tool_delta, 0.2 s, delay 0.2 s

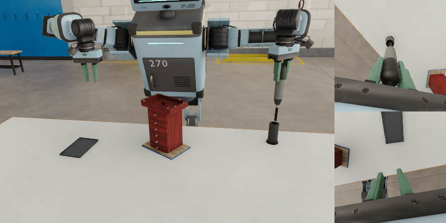R -333 305 1117, 1 100 0, -98 1 19, 29. L 420 294 1005, -1 100 0, -88 -1 -48, 32. Base. Camera 575, -1 38 92, 100 4 0

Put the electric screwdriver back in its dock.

R500500500 L499500507501500500490 B500500500
